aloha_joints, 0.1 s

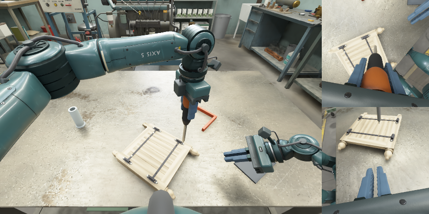R joints 9 68 -32 104 -60 50 -87, 395 -241 100, 19 80 -57, 98 -17 10, 8. L joints 97 -1 -89 73 -84 92 4, 456 -84 268, 0 -2 -100, -94 -33 1, 37. Torso joints 406. Base. Head 0 41. Camera 114 0 582, 75 0 -66, 0 -100 0
[1.686, -0.017, -1.545, 1.280, -1.462, 1.604, 0.066, 0.33, 0.163, 1.195, -0.560, 1.814, -1.047, 0.877, -1.511, 0.08, 0.406, 0.000, 0.000, 0.000, 0.000, 0.716]

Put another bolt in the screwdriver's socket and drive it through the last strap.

[1.652, 0.007, -1.576, 1.250, -1.497, 1.575, 0.008, 0.25, 0.392, 1.237, -0.706, 1.843, -1.494, 0.982, -1.208, 0.08, 0.406, 0.000, 0.000, 0.000, 0.001, 0.716]
